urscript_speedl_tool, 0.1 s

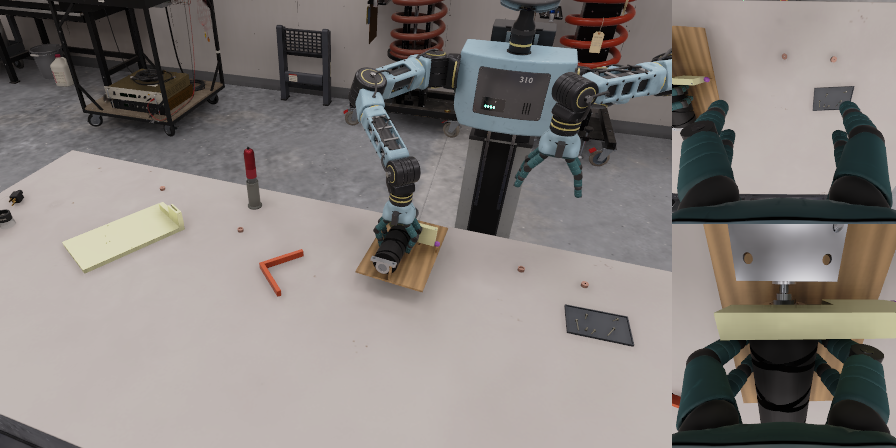R 164 843 1075, 0 100 0, 93 0 -37, 54, tips 18 -35 130, 19 36 131, -19 36 131, -19 -37 131. L 493 609 996, 0 100 0, 94 0 -35, 112, tips 19 66 131, 19 -66 131, -19 -66 131, -19 66 131. Base. Camera 929, 0 59 81, 100 0 0

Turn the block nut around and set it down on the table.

speedl(in_tool([0.031, 0.016, 0.007, 0.01, -0.01, -0.89]), a=5) # right
rq_move(164) # right
set_thumb([0.000, 0.000, 0.000]) # right
set_index([0.000, 0.000, 0.000]) # right
set_middle([0.000, 0.000, 0.000]) # right
set_ring([0.000, 0.000, 0.000]) # right
speedl(in_tool([0.000, 0.000, 0.000, 0.00, 0.00, 0.00]), a=5) # left
rq_move(0) # left
set_thumb([0.000, 0.000, 0.000]) # left
set_index([0.000, 0.000, 0.000]) # left
set_middle([0.000, 0.000, 0.000]) # left
set_ring([0.000, 0.000, 0.000]) # left
set_base([0.000, 0.000, 0.00])
